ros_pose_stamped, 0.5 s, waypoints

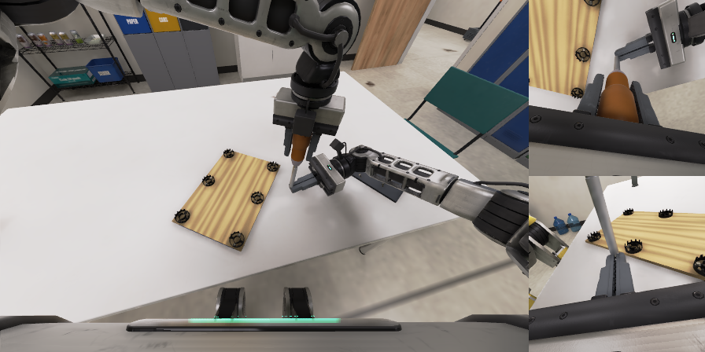R 394 -84 62, -33 92 -20, 94 34 0, 2. L 390 -75 203, -1 1 -100, -31 -95 0, 37. Base. Head 0 52. Camera 115 0 471, 62 0 -79, 0 -100 0
right_pose: {position: {x: 0.3945, y: -0.0845, z: 0.0617}, orientation: {x: -0.445, y: -0.633, z: -0.364, w: 0.518}}
right_gripper: {position: 0.0016}
left_pose: {position: {x: 0.3903, y: -0.0745, z: 0.2031}, orientation: {x: -0.988, y: 0.158, z: 0.004, w: 0.002}}
left_gripper: {position: 0.0366}
base: {forward: 0.0000, left: 0.0000, turn_left: 0.000}
head: {pan: -0.002, tilt: 0.908}

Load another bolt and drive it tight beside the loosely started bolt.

right_pose: {position: {x: 0.3945, y: -0.0846, z: 0.0605}, orientation: {x: -0.445, y: -0.633, z: -0.364, w: 0.518}}
right_gripper: {position: 0.0166}
left_pose: {position: {x: 0.3902, y: -0.0746, z: 0.2040}, orientation: {x: -0.987, y: 0.159, z: 0.005, w: 0.002}}
left_gripper: {position: 0.0268}
head: {pan: 0.000, tilt: 0.906}
